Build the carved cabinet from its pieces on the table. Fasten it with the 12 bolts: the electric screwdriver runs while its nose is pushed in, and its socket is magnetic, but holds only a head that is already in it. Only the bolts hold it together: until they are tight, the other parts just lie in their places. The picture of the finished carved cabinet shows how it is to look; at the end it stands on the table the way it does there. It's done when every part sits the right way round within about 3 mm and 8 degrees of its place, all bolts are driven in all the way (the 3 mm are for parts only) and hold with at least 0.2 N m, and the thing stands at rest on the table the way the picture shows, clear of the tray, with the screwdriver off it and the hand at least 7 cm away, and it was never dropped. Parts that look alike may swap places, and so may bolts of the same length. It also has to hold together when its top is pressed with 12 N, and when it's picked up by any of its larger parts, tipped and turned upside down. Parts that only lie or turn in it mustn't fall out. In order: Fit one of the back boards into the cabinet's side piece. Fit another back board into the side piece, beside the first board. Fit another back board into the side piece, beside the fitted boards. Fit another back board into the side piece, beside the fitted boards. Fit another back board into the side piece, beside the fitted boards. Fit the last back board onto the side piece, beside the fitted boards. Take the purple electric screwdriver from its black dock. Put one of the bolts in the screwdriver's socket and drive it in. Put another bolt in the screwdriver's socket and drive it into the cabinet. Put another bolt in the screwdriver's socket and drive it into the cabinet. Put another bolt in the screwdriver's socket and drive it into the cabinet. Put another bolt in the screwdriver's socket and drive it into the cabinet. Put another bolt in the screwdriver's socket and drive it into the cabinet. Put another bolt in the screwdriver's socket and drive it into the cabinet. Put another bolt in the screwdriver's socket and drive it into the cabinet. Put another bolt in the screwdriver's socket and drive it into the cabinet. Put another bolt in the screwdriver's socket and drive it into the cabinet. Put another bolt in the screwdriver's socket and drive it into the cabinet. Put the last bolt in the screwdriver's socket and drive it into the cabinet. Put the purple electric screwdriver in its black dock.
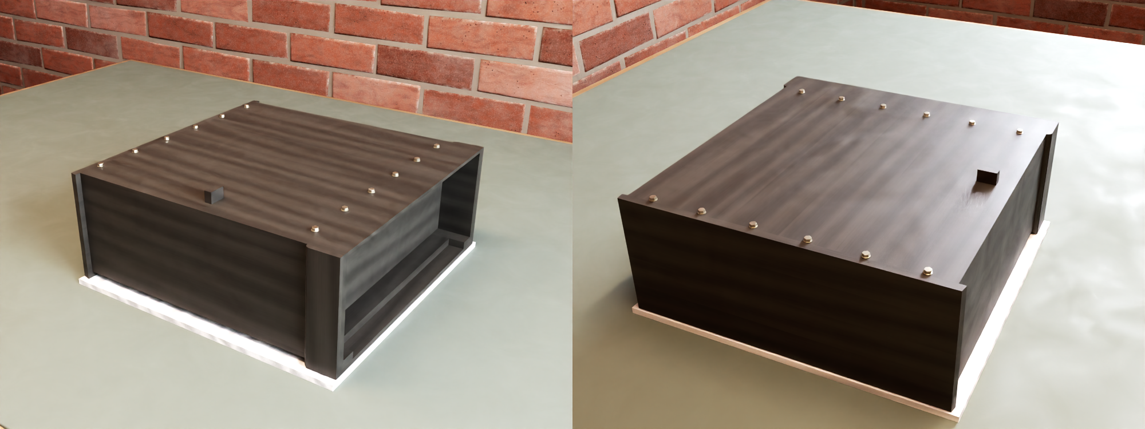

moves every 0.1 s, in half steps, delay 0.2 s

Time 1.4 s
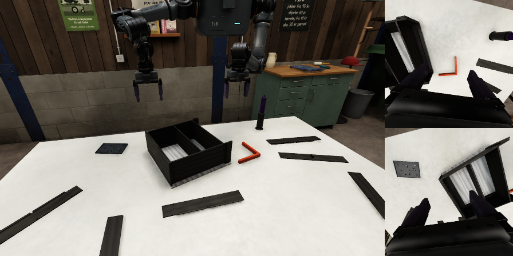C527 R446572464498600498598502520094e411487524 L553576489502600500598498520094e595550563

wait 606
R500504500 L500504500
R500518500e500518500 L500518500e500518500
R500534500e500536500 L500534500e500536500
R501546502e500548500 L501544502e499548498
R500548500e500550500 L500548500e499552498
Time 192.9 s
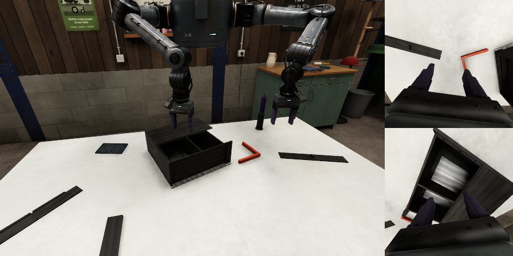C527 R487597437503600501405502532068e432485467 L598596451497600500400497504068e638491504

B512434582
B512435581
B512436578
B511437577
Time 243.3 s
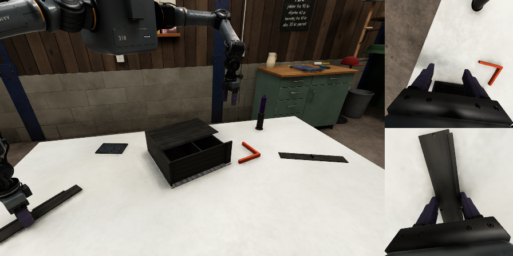C527 R353643360502600500415502553053e347499375 L550595519501600498550498414069e539486580

R556434530511512494500
R577444542518518490500
R587452548523524486500
R591458553527530485500
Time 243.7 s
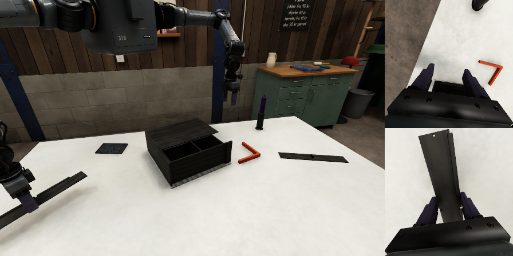C527 R362629365506600505420502559053e338489379 L550596519501600498550498414069e539486580

R591464555529532486500
R593466554532532488500
R595466553532532490500
R593464552535530491500 L499500498500500500504
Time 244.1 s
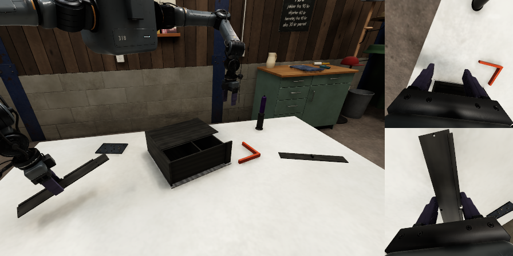C527 R382620377519596522435496576053e337486380 L550595519501600498550498414069e539486580

R592462550535528493500 L494496487498502501500
R593462552535528493500 L486490469494504502500
R594462551536528495500 L478486450486512509500
R593464552537526497500 L469484436478522516500
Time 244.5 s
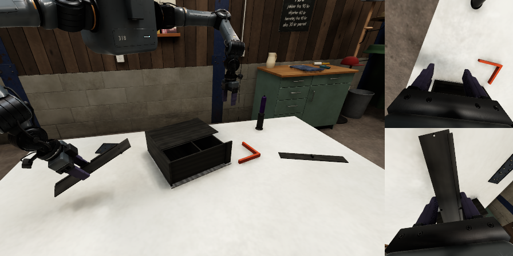C527 R401613387530587538451480585053e340488378 L549595518501600498550498413069e540486580

R592462550537524498500 L467480431468528519500
R592462550539524498500 L465478430461532521500
R592462550540522500500 L465476430458534520500
R590462551540522502500 L464476428455534517500e496506508
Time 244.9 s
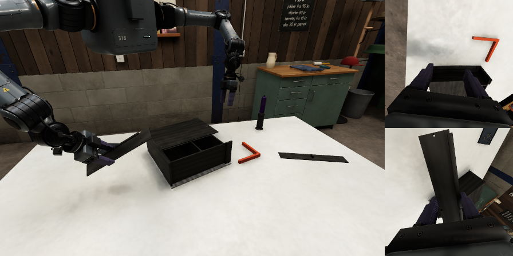C527 R424603401543571555470454583053e346492375 L542591502487597479535484407073e540487579

R591460548542520501500e542526486 L465476425452532514500
R589458549542518501500 L466474427450530514500
R591458548543516503500 L466472429449528510500
R590458551544514505500 L467472431448526508500
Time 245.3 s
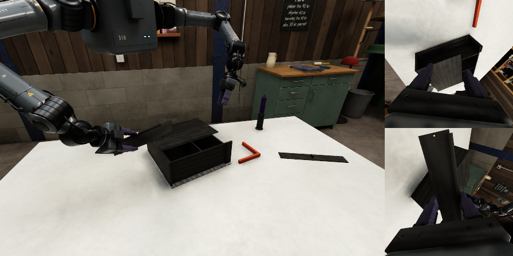C527 R444595412552552568484429568053e355498371 L534585486467582453515456412073e539488580

R588458549542512505500 L470472432446524507500
R589458547544512505500e550544499 L469472430445522505500
R589458547544510507500 L467472431444518503500
R588458545544508507500 L468470433444516503500
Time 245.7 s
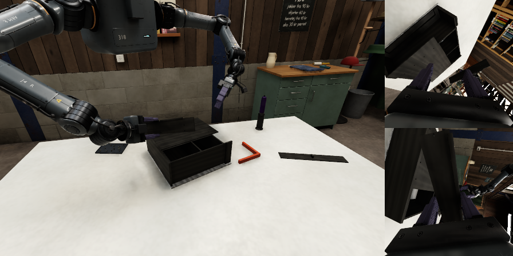C527 R464585424557531576493410542053e365507370 L527579471452557433502425434073e539494578

R586460546540504506500 L466470435444512501500
R586462546533502504500 L466470435443508500500
R581466541522502503500 L470472438450506501500
R571474536513502502500 L473474442463504502500
